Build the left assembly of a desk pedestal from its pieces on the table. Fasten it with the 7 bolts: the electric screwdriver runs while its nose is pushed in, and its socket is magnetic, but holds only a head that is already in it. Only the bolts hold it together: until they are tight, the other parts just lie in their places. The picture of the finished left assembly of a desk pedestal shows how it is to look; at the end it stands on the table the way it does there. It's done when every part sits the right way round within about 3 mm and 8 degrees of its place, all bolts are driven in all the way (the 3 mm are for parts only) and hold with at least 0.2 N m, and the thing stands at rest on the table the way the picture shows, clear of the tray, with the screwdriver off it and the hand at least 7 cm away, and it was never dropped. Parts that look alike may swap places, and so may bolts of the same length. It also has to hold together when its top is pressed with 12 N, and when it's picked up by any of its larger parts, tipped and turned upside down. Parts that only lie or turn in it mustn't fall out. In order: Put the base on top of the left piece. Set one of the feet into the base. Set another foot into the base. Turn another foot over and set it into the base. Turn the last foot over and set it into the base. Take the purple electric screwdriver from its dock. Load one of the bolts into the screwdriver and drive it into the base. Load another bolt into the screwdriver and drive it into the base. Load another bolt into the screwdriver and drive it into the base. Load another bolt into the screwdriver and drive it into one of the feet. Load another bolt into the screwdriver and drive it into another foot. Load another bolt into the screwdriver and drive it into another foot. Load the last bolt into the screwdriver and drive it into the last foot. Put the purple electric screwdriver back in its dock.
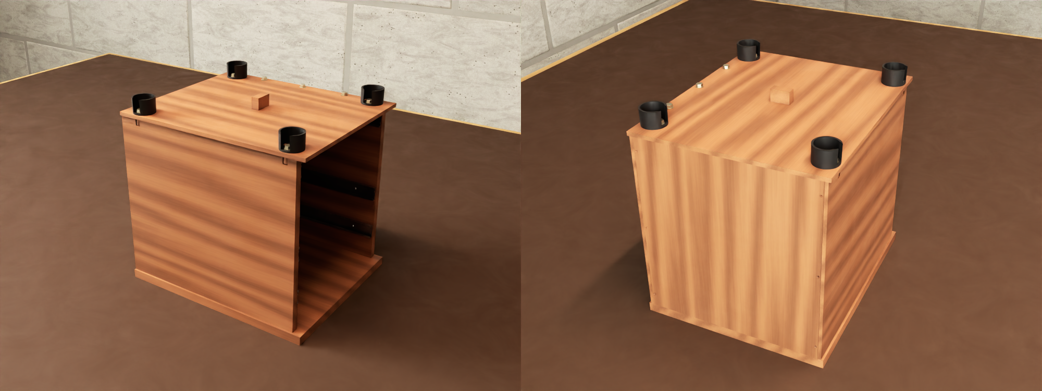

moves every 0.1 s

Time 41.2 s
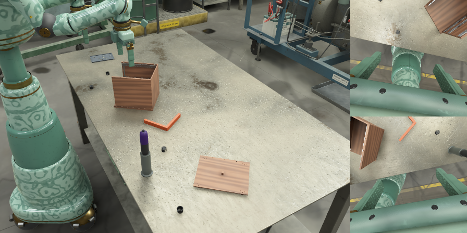C537 R448647542500600500547500412110e378610540 L384660625499600499548500412110e312616627

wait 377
R500500499
R501500497498498499500
R504501493495495499500
R508502487492491498500
R512502482489487497500
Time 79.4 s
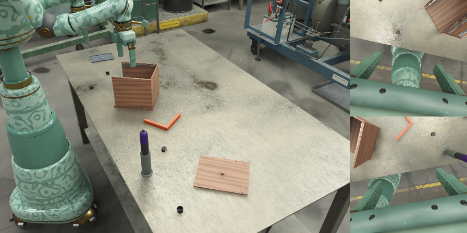C537 R450648539502600494553494416110e378610539 L384660625499600499548500412110e312616627

R515501477485483497500
R518500472482480497500e505499493
R523498469479476497500
R528494467475472497500
R533490465471469498500e507499488
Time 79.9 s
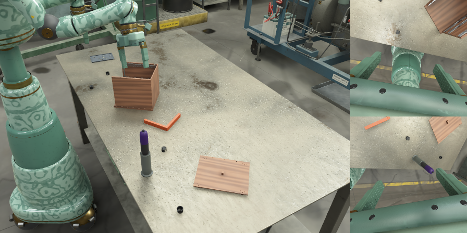C537 R460648525515592464580467449110e382610534 L384660625499600499548500412110e312616627

R538487465468466499500
R542482467465463501500e508498486
R546477471461461503500
R549474478457460505500e509497483
R550473485454458508500
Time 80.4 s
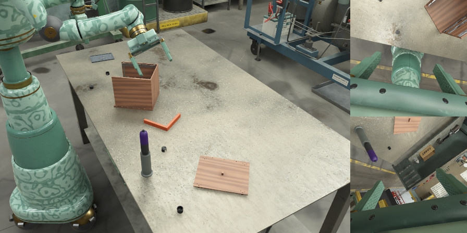C537 R483638509547558434588465532110e387608526 L384660625499600499548500412110e312616627

R550474494451457511500e509496480
R549478503448457512500
R546485512445457514500e508494478
R540495518443457516500
R532507522441457518500e507493476
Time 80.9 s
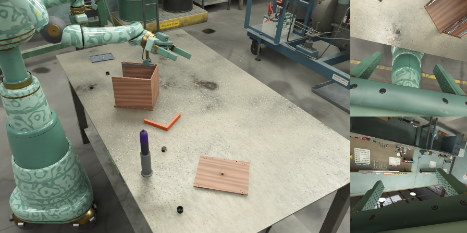C537 R507629512586516452537545581110e393605516 L384660625499600499548500412110e312616627

R523521522440457519500
R514533519440458520500
R507537518441457519500
R504528525444455515500
R502515532448454511500
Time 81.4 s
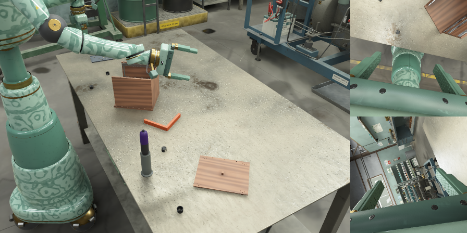C537 R515643523597524507476597497110e398599504 L384660625499600499548500412110e312616627

R497510532451454509500
R490511521452454508500e517477485
R482515506454455508500
R476517491457457508500e514476483
R472518477460459509500
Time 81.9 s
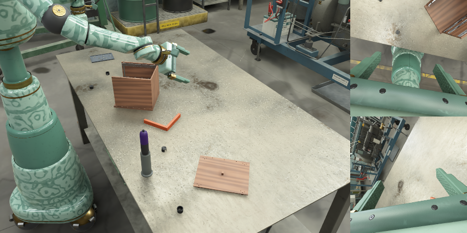C537 R509651530570559541503554416110e406588496 L384660625499600499548500412110e312616627

R469516466463462510500e510477484
R467513459466464511500
R467509453469467512500
R468505450473470513500e506481488
R469502448476473513500
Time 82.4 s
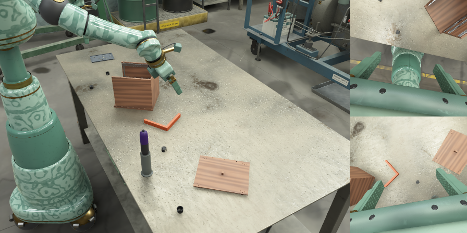C537 R493658508533590528553507416110e409578488 L384660625499600499548500412110e312616627

R471498450479476513500
R473496454482479513500e503486492
R475494459485482512500
R479493465489485510500
R483493472491489508500
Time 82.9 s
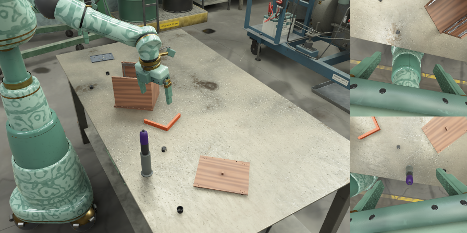C537 R480656485507600506579498439110e410571483 L384660625499600499548500412110e312616627

R487495479494492507500
R491496486496495505500
R496498494
R499499498499499501500
hold
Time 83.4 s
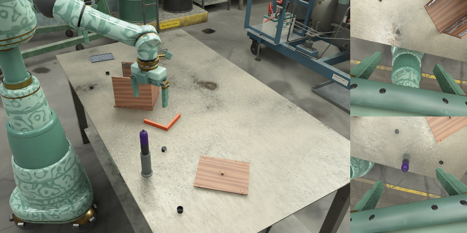C537 R476654478500600500584500446110e410570482 L384660625499600499548500412110e312616627

R499499501
hold
hold
R500500500 L499498502500500500495
L497492508
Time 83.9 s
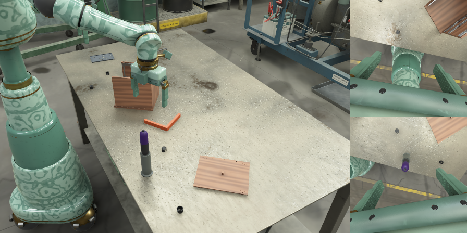C537 R476654478499600500584501446110e410570482 L384660625499600499548500412110e312616627

L494485516500500500487e497499506
L491477525
L491476528e498499505
L494485518e499500518
Le499498535
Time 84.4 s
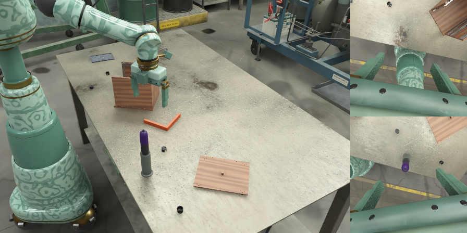C537 R476654478499600500584501446110e410570483 L380650635500600499548499412097e311616631

Le500495545
L500500500e502490548
Le504486549
Le506482548
Le508479546
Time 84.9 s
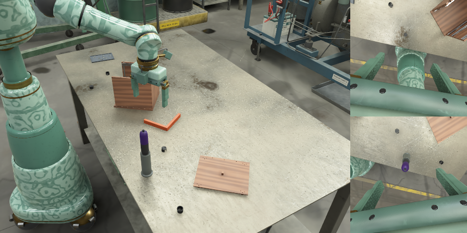C537 R476654478499600500584501446110e410570483 L380650636499600500548501412097e312610654

L499497502499500500490e509475544
L494486515e503474544
L489474530499500500490
L486469538
L485468539499500500490
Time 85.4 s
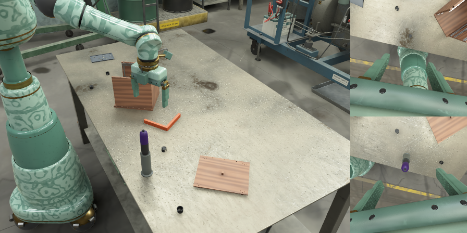C537 R476654478499600500584501446110e410570482 L376642645499600500548500412077e311598675

L485467538
L485466537500500501490
L486466538e484473527
L486466540500500500490
L486466540
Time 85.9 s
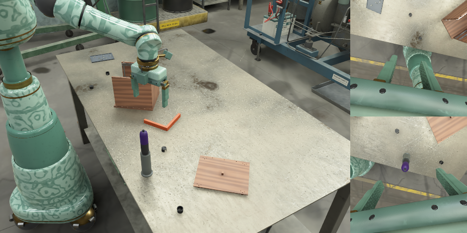C537 R476654478499600500584501446110e410570483 L369625665500600499548500412047e302585690

L485467539500500501489
L487469536e485475516
L490472533
L493478525
L494485517
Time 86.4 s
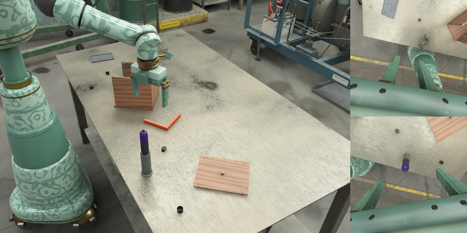C537 R476654478499600500584501446110e410570483 L363610683499600499548500412036e295572698

L496492509
hold
L500500500
hold
hold
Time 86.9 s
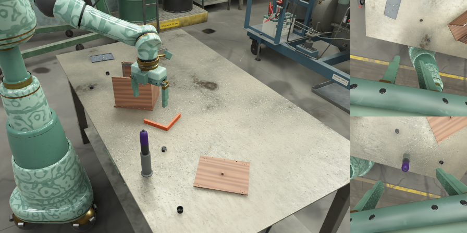C537 R476654478499600500584501446110e410570483 L362608685499600499548500412036e294571699

B500499501
B500495503
B499490506
B499484510
B499477514
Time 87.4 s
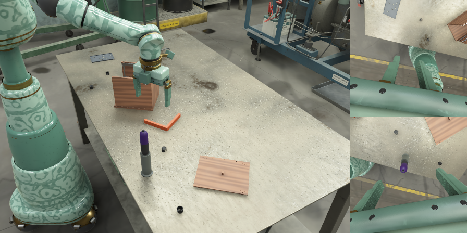C537 R479654478500600500585500447110e413570481 L362608683499600499549500413036e293571695

B498472518
B498467521
B498463523
B498459526
B498455528
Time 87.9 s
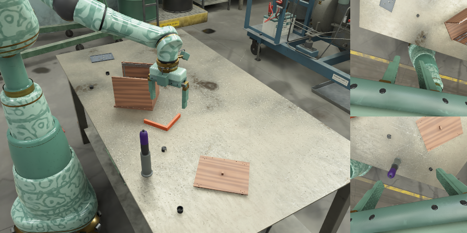C537 R493654475500600500589500454110e428570473 L361608670499600499556500417036e292571677

B498452530
B498451531
B498450531
B498450531
B498451531
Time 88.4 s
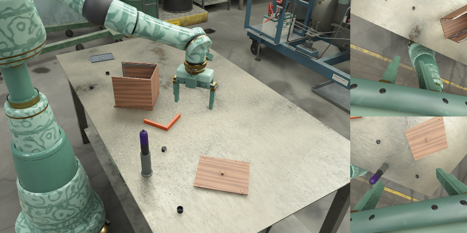C537 R515654472499600500593501464110e450570463 L362608652499600499565500424036e292571652

B498452530
B498454529
B498457527
B498461524
B498465522
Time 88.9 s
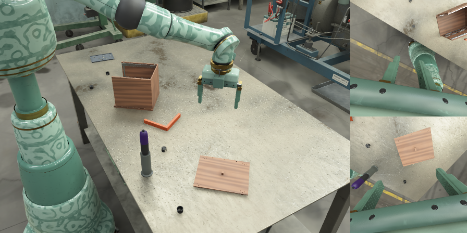C537 R535654473499600500597501474110e470570457 L364608635499600499572500431036e294571629

B498469519
B499475516
B499481512
B499486509
B499492505
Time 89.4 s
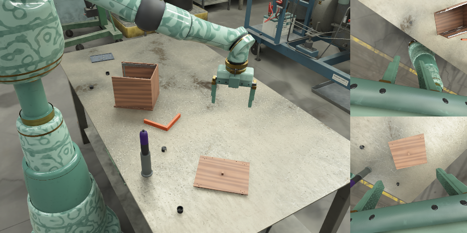C537 R545655474499600500598501479110e482570455 L366608627499600499576500435036e297571616

hold
hold
hold
hold
hold
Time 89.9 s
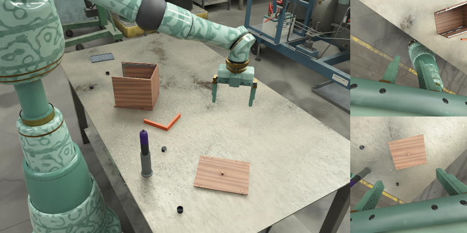C537 R545654474499600500598500479110e482570454 L366608627499600499576500435036e297571616

hold
hold
hold
hold
hold
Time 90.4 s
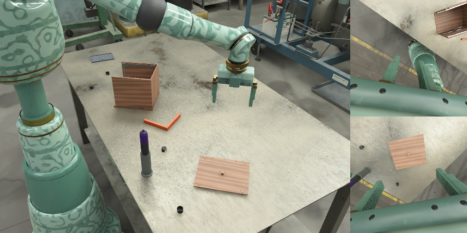C537 R545654474499600500598500479110e482570454 L366608627499600499576500435036e297571616

hold
R500501500 L500501500
R500504500e499506500 L499504500e497496503
R499508500e499512499 L499508500e496495505
R499513500e498517498 L500512500
R500516500e499520499 L500516499e497505504
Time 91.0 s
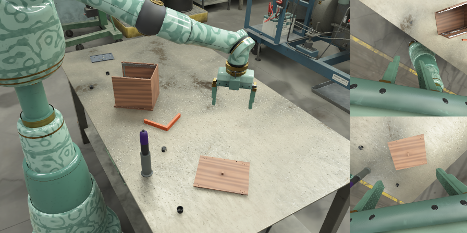C537 R545658474500600500598500479110e482574454 L366611627499600499576500435036e296571617

R500520500e499524500 L500521499
R500524500e499527499 L500523501e497513503
R499528500e499531499 L500527500e498518503
R500531500e500534498 L499530500e498522503
R500533499e500537497 L499533500e498527503
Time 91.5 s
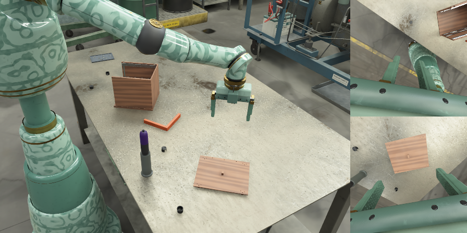C537 R545671474500600500598500479110e481589455 L366625627499600499576500435036e295578618

R500535500e502540495 L499536499e498530505
R501538500e503543493 L500537500e499533506
R501540500e505546491 L500538500e499535508
R502541500e507548487 L500540500e498537510
R502541501e509551483 L499540500e498539512
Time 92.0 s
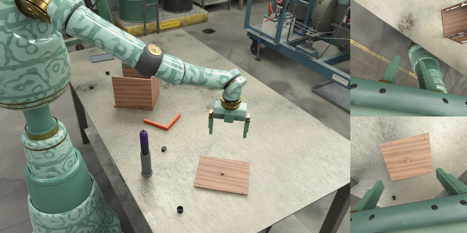C537 R544691474502600501598498479110e478607458 L366645627499600499576500435036e295594617

R503540501e511554479 L499540499e498540514
R504540501e513556476 L500539499e498540517
R505540500e515558473 L500537500e498540520
R505539501e517560470 L499535500e497540522
R506542500e519565468 L499533500e496540526
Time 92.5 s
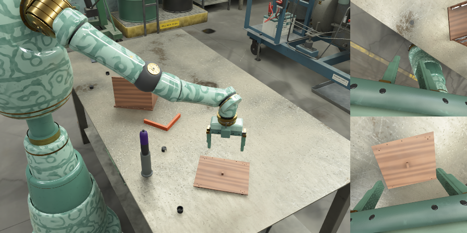C537 R544705474505600501598495479110e477619459 L366664627498600499576501435036e295610615

R504555500498500507500e519579467 L499532499e495543531
R505566501e520590465 L499529499e494544537
R506575501e520600464 L499525500e492545542
R506582501e520608462 L499521500e491545546
R505588501e521614462 L499516499e490545550
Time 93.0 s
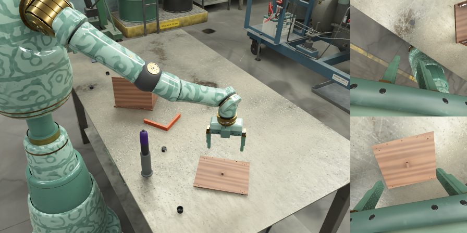C537 R544705473505600501598495479110e477619459 L366679627498600499576501435036e297617611

R505591501e521618461 L498512499e489544553
R506594501e520621460 L499507499e488543555
Re520622460 L499503500e488541556
Re520622460 Le488539557
Re520622460 Le488539557
Re520622460 Le488539557
Re520622460 Le488539557
Re520622460 Le488539557
Re520622460 Le488539557
Re520622460 Le488539557
Re520622460 Le488539557
Re520622460 Le488539557
Re520622460 Le488539557
Re520622460 Le488539557
Re520622460 Le488539557
Re520622460 Le488539557
Re520622460 Le488539557
Re520622460 Le488539557
Re520622460 Le488539557
Re520622460 Le488539557
Re520622460 Le488539557
Re520622460 Le488539557
Re520622460 Le488539557
Re520622460 Le488539557
Re520622460 Le488539557
Re520622460 Le488539557
Re520622460 Le488539557
Re520622460 Le488539557
Re520622460 Le488539557
Re520622460 Le488539557
Re520622460 Le488539557
Re520622460 Le488539557
Re520622460 Le488539557
Re520622460 Le488539557
Re520622460 Le488539557
Re520622460 Le488539557
Re520622460 Le488539557
Re520622460 Le488539557
Re520622460 Le488539557
Re520622460 Le488539557
Re520622460 Le488539557
Re520622460 Le488539557
Re520622460 Le488539557
Re520622460 Le488539557
Re520622460 Le488539557
Re520622460 Le488539557
Re520622460 Le488539557
Re520622460 Le488539557
Re520622460 Le488539557
Re520622460 Le488539557
Re520622460 Le488539557
Re520622460 Le488539557
Re520622460 Le488539557
Re520622460 Le488539557
Re520622460 Le488539557
Re520622460 Le488539557
Re520622460 Le488539557
Re520622460 Le488539557
Re520622460 Le488539557
Re520622460 Le488539557
Re520622460 Le488539557
Re520622460 Le488539557
Re520622460 Le488539557
Re520622460 Le488539557
Re520622460 Le488539557
Re520622460 Le488539557
Re520622460 Le488539557
Re520622460 Le488539557
Re520622460 Le488539557
Re520622460 Le488539557
Re520622460 Le488539557
Re520622460 Le488539557
Re520622460 Le488539557
Re520622460 Le488539557
Re520622460 Le488539557
Re520622460 Le488539557
Re520622460 Le488539557
Re520622460 Le488539557
Re520622460 Le488539557
Re520622460 Le488539557
Re520622460 Le488539557
Re520622460 Le488539557
Re520622460 Le488539557
Re520622460 Le488539557
Re520622460 Le488539557
Re520622460 Le488539557
Re520622460 Le488539557
Re520622460 Le488539557
Re520622460 Le488539557
Re520622460 Le488539557
Re520622460 Le488539557
Re520622460 Le488539557
Re520622460 Le488539557
Re520622460 Le488539557
Re520622460 Le488539557
Re520622460 Le488539557
Re520622460 Le488539557
Re520622460 Le488539557
Re520622460 Le488539557
Re520622460 Le488539557
Re520622460 Le488539557
Re520622460 Le488539557
Re520622460 Le488539557
Re520622460 Le488539557
Re520622460 Le488539557
Re520622460 Le488539557
Re520622460 Le488539557
Re520622460 Le488539557
Re520622460 Le488539557
Re520622460 Le488539557
Re520622460 Le488539557
Re520622460 Le488539557
Re520622460 Le488539557
Re520622460 Le488539557
Re520622460 Le488539557
Re520622460 Le488539557
Re520622460 Le488539557
Re520622460 Le488539557
Re520622460 Le488539557
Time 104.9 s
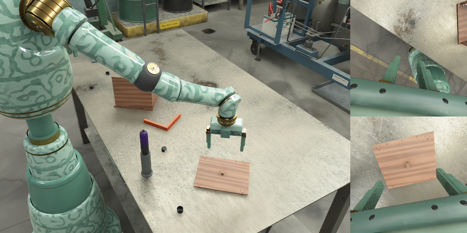C537 R544705473505600501598495479110e477619459 L366682626498600499576501435036e297619610

R506594501499500507489e520622461 Le488539557
R506595501e520623462 Le488539557
R506596500498500508477e521623464 Le488539557
R505598500e521625467 Le488539557
R505601499498501509477e521626470 Le488539557
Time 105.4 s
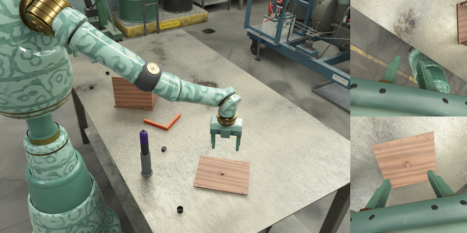C537 R544705473505600501598495479063e477619459 L366682626498600499576501435036e297619610

R505603498498501510500e522627474 Le488539557
R505605497498502511480e523628478 Le488539557
R505608496497502512500e523629481 Le488539557
R505610496497502512491e524630485 Le488539557
R505611495e524630487 Le488539557
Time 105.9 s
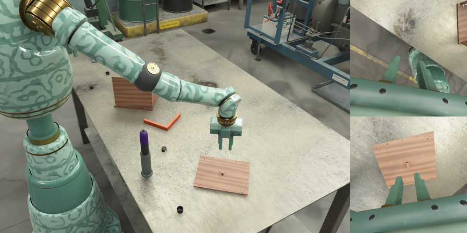C537 R544705473505600501598495479024e477619459 L366682626498600499576501435036e297619610

R505611495497502513500e525631489 Le488539557
R505612495e525631489 Le488539557
Re525631489 Le488539557
Re525631489 Le488539557
Re525631489 Le488539557
R500500500500500500500 L500500500500500500500
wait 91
R500499500 L499499500
Re499503493
Re499506488 L500499500
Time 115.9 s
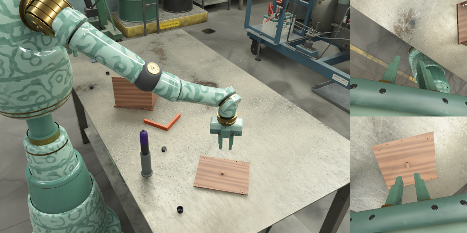C537 R544705474505600501598495479024e477619459 L366682627498600499576501435036e297619610

R499499499e499509486 L500499499
Re499509487
Re499509486 L500499500
Re500510486 Le499508505
Re501511485 Le498509506
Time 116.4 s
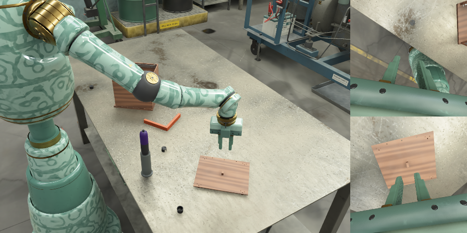C537 R544705473506600501598495479024e476624451 L366682627498600499576501435036e296623612

Re501512485 Le498510506
Re501512485 Le499511507
Re502511486 Le499511507
Re502511487 Le499511508
Re503511488 Le499511508
